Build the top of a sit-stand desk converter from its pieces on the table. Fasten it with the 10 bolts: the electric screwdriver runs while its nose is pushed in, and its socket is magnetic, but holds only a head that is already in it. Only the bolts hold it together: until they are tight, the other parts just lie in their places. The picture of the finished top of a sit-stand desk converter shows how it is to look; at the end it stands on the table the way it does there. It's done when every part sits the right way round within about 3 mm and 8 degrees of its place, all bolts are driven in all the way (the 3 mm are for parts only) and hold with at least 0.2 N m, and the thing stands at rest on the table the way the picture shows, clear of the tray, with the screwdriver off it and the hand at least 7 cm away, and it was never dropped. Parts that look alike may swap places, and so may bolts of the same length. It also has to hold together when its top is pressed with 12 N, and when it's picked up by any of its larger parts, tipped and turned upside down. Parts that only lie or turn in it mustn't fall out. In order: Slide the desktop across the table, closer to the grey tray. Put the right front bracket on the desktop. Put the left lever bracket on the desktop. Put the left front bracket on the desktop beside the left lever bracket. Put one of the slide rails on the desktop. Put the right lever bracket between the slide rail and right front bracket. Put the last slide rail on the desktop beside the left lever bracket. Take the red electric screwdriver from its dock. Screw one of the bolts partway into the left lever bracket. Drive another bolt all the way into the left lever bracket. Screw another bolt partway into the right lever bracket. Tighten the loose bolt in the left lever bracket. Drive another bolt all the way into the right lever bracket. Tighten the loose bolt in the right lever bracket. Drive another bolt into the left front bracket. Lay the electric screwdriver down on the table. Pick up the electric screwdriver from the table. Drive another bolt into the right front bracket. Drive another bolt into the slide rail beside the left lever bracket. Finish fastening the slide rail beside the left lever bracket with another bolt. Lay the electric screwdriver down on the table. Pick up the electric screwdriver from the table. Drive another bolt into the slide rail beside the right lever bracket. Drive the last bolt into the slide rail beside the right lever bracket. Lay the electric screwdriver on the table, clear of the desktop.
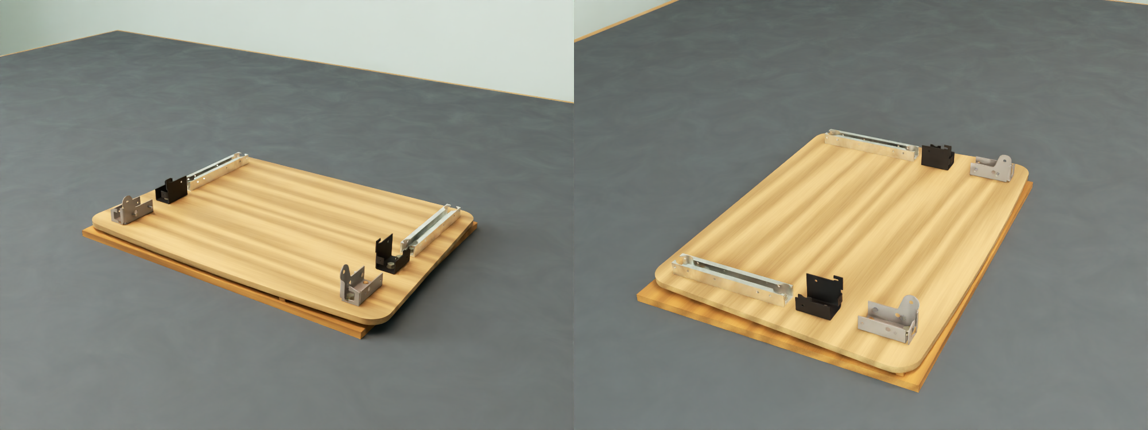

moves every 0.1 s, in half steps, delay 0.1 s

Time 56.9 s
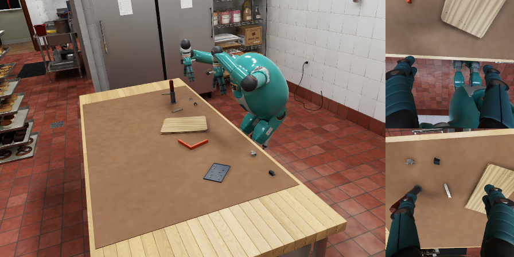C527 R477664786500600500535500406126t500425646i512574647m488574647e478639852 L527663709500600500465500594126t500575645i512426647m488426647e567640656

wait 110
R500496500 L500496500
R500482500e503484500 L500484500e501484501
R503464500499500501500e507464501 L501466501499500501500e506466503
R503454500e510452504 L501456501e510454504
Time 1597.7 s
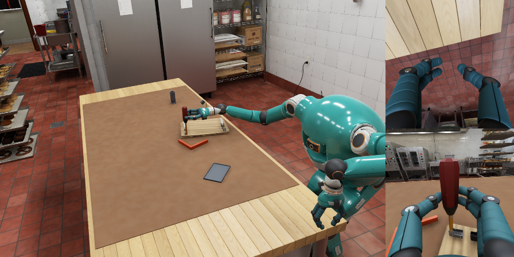C527 R474693676404501472472499596024t500480645i512521646m488520647e601715698 L608711459500600500600500507029t500524645i512478646m488477646e681640448

R500494500499496501500
R500494500499496501500
R500492500500496500500
R501492501501496501500
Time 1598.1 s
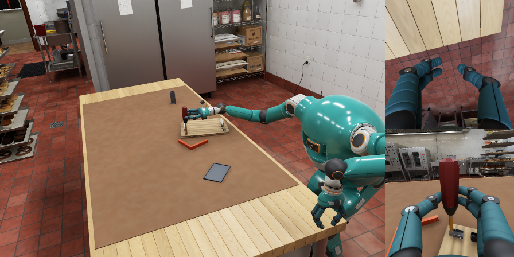C527 R473693676405501469469499595024t500480645i512521646m488520647e601713699 L607711459500600500600500507029t500524645i512478646m488477646e681640448

R500492500
R500488500500502500500i500482493e501486510
R501482499500504500500t500522491
R501480499
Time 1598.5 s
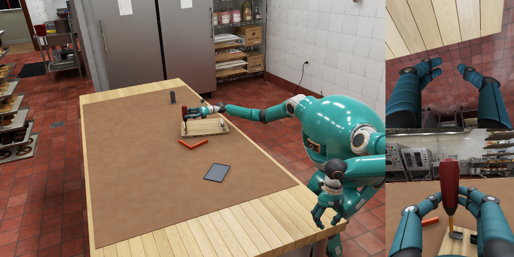C527 R473690676405501469469498595024t500480645i512521646m488520647e601711700 L607711459500600500600500507029t500524645i512478646m488477646e681640448

R500486500
R500492500m500481493
hold
hold
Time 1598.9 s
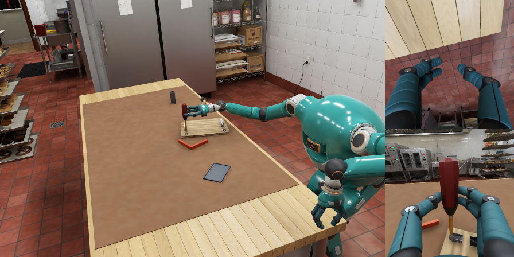C527 R474688676405501469469498595024t500479646i512521646m488520646e600710700 L608711459500600500600500507029t500524645i512478646m488477646e681640448

hold
hold
hold
hold
hold
hold
hold
hold
hold
Rt500523490
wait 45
Ri500483494
hold
hold
hold
hold
hold
hold
hold
hold
hold
hold
hold
hold
hold
hold
hold
hold
hold
hold
hold
hold
hold
R500498500
R500482500
R500460497
R504456479503496492500
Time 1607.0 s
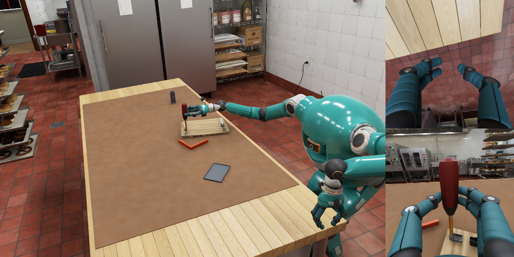C527 R473686676405501469469498595024t500479646i512521646m488520646e599709701 L608711459500600500600500507029t500524645i512478646m488477646e681640448

R508468455507490479500
R512482439510486473500
R517494432510484473500
R521500433513484473500
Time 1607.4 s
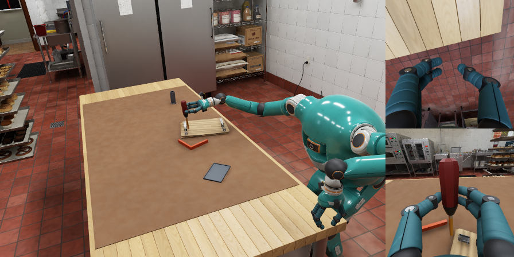C527 R476680666409517462461499592024t500479646i512521646m488520646e595699704 L608711459500600500600500507029t500524645i512478646m488477646e681640448

R525502438513484473500
R528504440513484473500
R531508443515484473500e482440507
R535508445515482473500
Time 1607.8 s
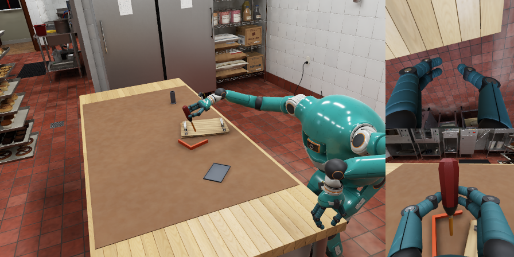C527 R481682652420539455451499587024t500479646i512521646m488520646e591687706 L608711459500600500600500507029t500524645i512478646m488477646e681640448

R538512447515482473500
R538512453517484474500
R541514456520484474500t500524490
R542514460520482474500
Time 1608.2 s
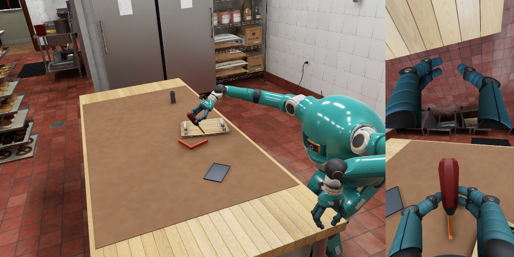C527 R490686641436560452440499580024t500479646i512521646m488520646e587675705 L608711459500600500600500507029t500524645i512478646m488477646e681640448

R545516463521482476500
R545520469521482476500
R547524473521484476500
R545526477523484477500
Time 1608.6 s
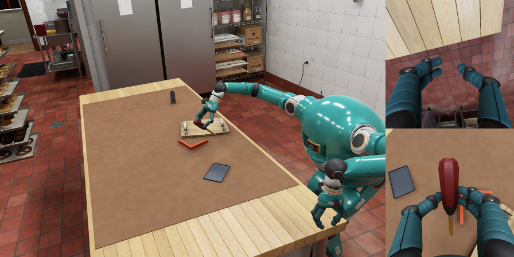C527 R500691633455578456430499571024t500479646i512521646m488520646e584663703 L608711459500600500600500507029t500524645i512478646m488477646e681640448

R547526481524482479500
R545526486524482479500
R545530488525482477500
R542532491527482479500
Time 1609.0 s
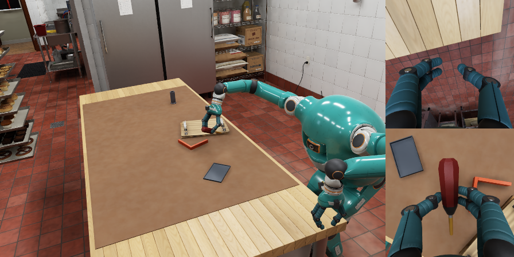C527 R511697630473591467421499561024t500479646i512521646m488520646e578662698 L608711459500600500600500507029t500524645i512478646m488477646e681640448

R540532494527482481500
R537530500528482483500
R535530504530482481500
R533532507530484484500
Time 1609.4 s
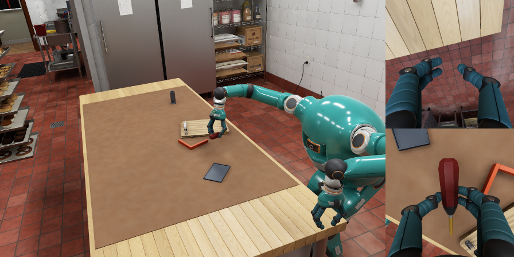C527 R520705630490598485413499550024t500479646i512521646m488520646e571667693 L608711459500600500600500507029t500524645i512478646m488477646e681640448

R528534508528484486500
R520542506520488489500
R508552503510494496500
R504550501
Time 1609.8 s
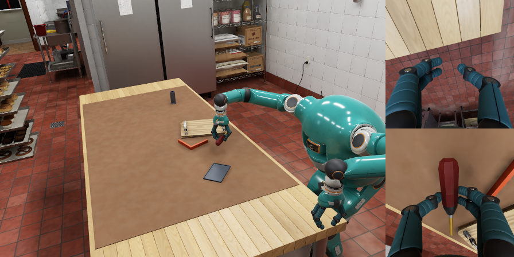C527 R525714631500600502409500541024t500479646i512521646m488520646e568672690 L608711459500600500600500507029t500524645i512478646m488477646e681640448

R500534500500500500500
R500518500
hold
hold
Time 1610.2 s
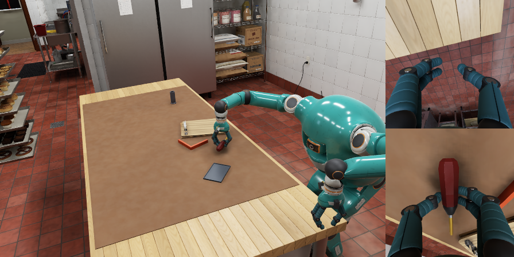C527 R525721631500600502409500540024t500479646i512521646m488520646e568674690 L608711459500600500600500507029t500524645i512478646m488477646e681640449

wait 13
Rt500524489
hold
hold
hold
hold
hold
hold
hold
hold
hold
hold
hold
Rm500482493
hold
hold
hold
R500500500
R500504500501500499500
R500508500
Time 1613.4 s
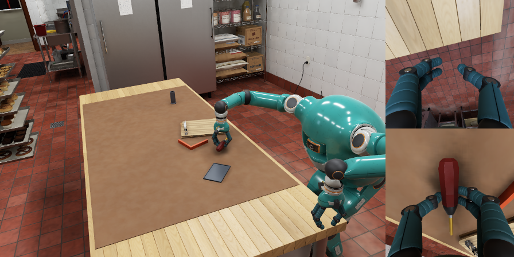C527 R525721632501600503409500540024t500479646i512521646m488520646e568674690 L608711459500600500600500507029t500524645i512478646m488477646e681640449

R500508500
R500506500
hold
R500500500
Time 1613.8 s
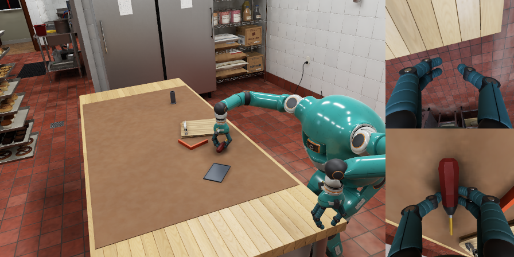C527 R525723632501600503409500540024t500479646i512521646m488520646e568675690 L608711459500600500600500507029t500524645i512478646m488477646e681640449

R500502500
R500502500
R500502500
R500502500
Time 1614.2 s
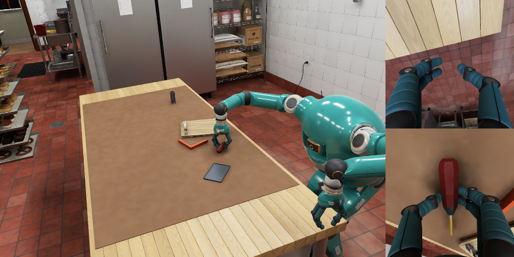C527 R525723632501600503409500540024t500479645i512521646m488520646e568675690 L608711459500600500600500507029t500524645i512478646m488477646e681640449

R500498500
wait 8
R500500500t500516494i500489497m500488496
Rt500504499i500497499m500497499
Rt500499500i500501500m500501500
Rt500498500i500502500m500502500
Rt500497500i500503500m500503500
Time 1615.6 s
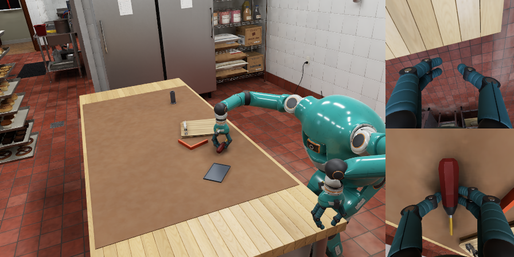C527 R525723632501600503409500540028t500477646i512522646m488522647e568675690 L608711459500600500600500507029t500524645i512478646m488477646e681640449

Rt500495500i500505500m500505500
Rt500492499i500507500m500507500
Ri500505501
Rt500497500
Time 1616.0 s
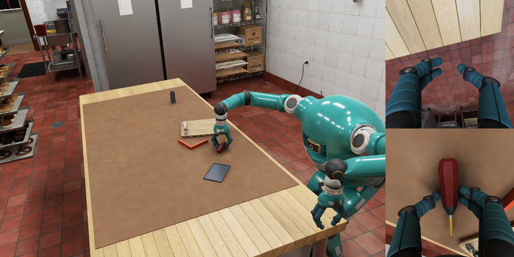C527 R525723632501600503409500540040t500471646i512528646m488528647e568675690 L608711459500600500600500507029t500524645i512478646m488477646e681640449

Ri500501500
hold
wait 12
R500488500
R499468501
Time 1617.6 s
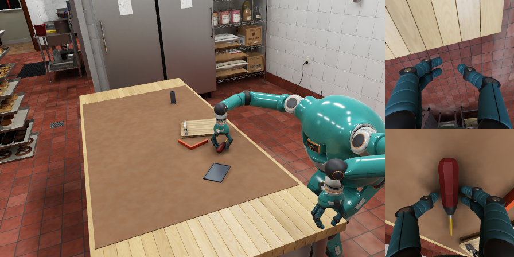C527 R525722632501600503409500540044t500469646i512530646m488530647e568675690 L608711459500600500600500507029t500524645i512478646m488477646e681640448

R499448501
R500432500e496460496
R501422499e496444496
R500420500e496448496
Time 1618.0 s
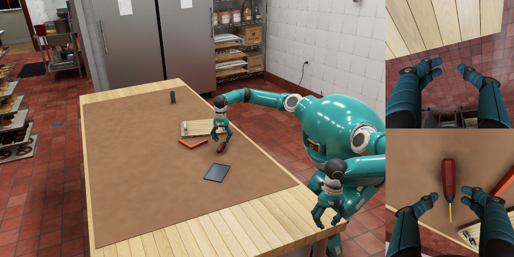C527 R525708632501600503409500540044t500469646i512530646m488530647e568666689 L608711459500600500600500507029t500524645i512478646m488477646e681640448

R501426501e496460493
R500430500e499458493
R500446500e500462494 Le500502500
R500466500
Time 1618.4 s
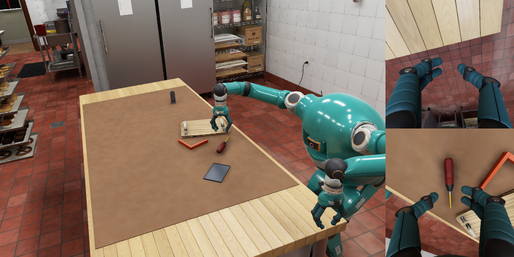C527 R525693632501600503409500540044t500469646i512530646m488530647e567657688 L608710459500600500600500507029t500524645i512478646m488477646e681640448

R501480501
hold
hold
R499500499
hold
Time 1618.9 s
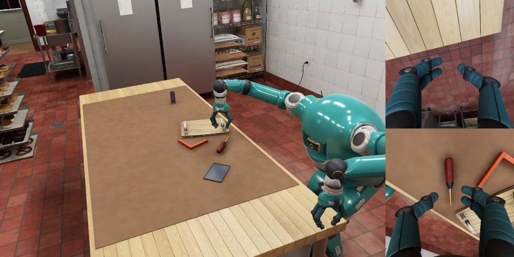C527 R525691632501600503409500541044t500469646i512530646m488530647e567657687 L608711459500600500600500507029t500524645i512478646m488477646e681640448

hold
hold
hold
hold
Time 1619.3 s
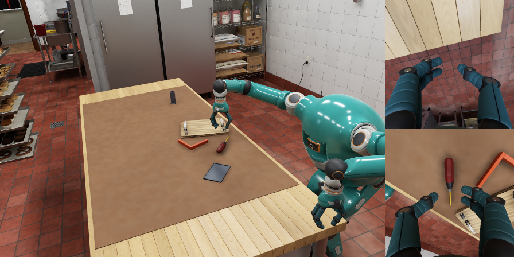C527 R525691632501600503409500541044t500469646i512530646m488530647e567657687 L608711459500600500600500507029t500524645i512478646m488477646e681640448

hold
hold
hold
hold
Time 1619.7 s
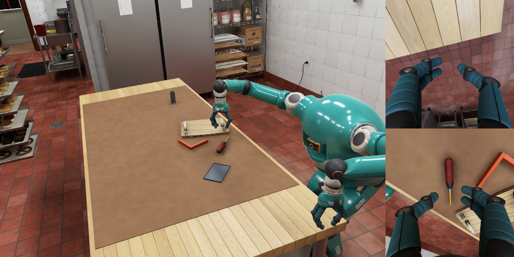C527 R525691632501600503409500540044t500469646i512530646m488530647e567657687 L608711459500600500600500507029t500524645i512478646m488477646e681640448

done
